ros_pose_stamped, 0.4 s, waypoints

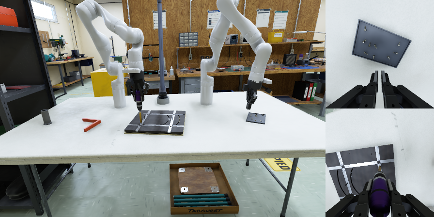R 442 -117 174, 0 0 -100, -27 -96 0, 31. L 363 513 81, 1 -13 -99, 99 -15 3, 7. Camera 1373 41 430, -94 -3 -33, -2 100 -4
right_pose: {position: {x: 0.4421, y: -0.1168, z: 0.1745}, orientation: {x: 0.990, y: -0.138, z: 0.001, w: 0.001}}
right_gripper: {position: 0.0309}
left_pose: {position: {x: 0.3627, y: 0.5131, z: 0.0811}, orientation: {x: 0.759, y: 0.648, z: -0.038, w: 0.054}}
left_gripper: {position: 0.0071}

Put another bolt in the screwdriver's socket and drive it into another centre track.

right_pose: {position: {x: 0.4421, y: -0.1167, z: 0.1754}, orientation: {x: 0.990, y: -0.138, z: 0.002, w: 0.001}}
right_gripper: {position: 0.0211}
left_pose: {position: {x: 0.3627, y: 0.5488, z: 0.0507}, orientation: {x: 0.657, y: 0.754, z: 0.003, w: 0.000}}
left_gripper: {position: 0.0085}
